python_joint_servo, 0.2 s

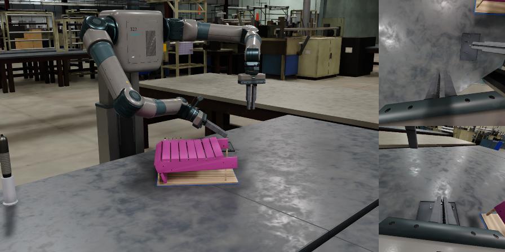R joints 49 9 -105 104 -13 -62 -100, 492 203 68, 62 58 -54, 69 -73 1, 6. L joints 82 65 -99 116 79 -76 24, 505 379 180, 0 0 -100, -48 -88 0, 12. Torso joints 807. Base. Camera 1766 -1172 582, -72 65 -24, 67 74 -1
right.servo_j([0.851, 0.155, -1.835, 1.818, -0.219, -1.075, -1.753])
right.gripper.move(0.006)
left.servo_j([1.426, 1.139, -1.735, 2.020, 1.384, -1.329, 0.411])
left.gripper.move(0.012)
torso.move(0.807)
base.move(0.000, 0.000, 0.000)

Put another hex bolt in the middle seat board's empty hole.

right.servo_j([1.012, 0.195, -1.804, 1.991, 0.126, -1.204, -1.860])
right.gripper.move(0.000)
